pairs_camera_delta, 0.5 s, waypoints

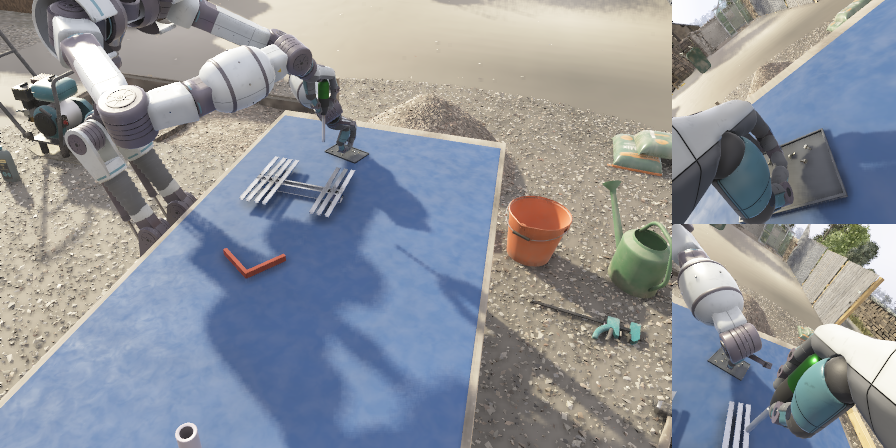R -40 -364 1576, 10 72 69, 60 -60 53, 16, tips 24 41 153, 33 77 155, 9 77 155. L 41 -286 2000, 0 79 62, -43 56 -71, 0, tips 24 -51 133, 28 -66 135, 9 -54 84. Base. Camera 968, 2 -81 -59

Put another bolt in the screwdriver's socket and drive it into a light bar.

R: position x=+0 y=-1 z=-1 grip=-15 thumb thumb_x=+0 thumb_y=+22 thumb_z=-8 index index_x=-2 index_y=-11 index_z=-3 middle middle_x=-1 middle_y=-10 middle_z=-4 | L: position x=-1 y=-27 z=-27 rotation rx=-0.5 ry=+7.5 rz=+5.9 thumb thumb_x=+0 thumb_y=-3 thumb_z=-1 index index_x=+0 index_y=+2 index_z=-1 middle middle_x=+0 middle_y=+0 middle_z=-1 | base forward=+0 left=+0 turn_left=+0.0
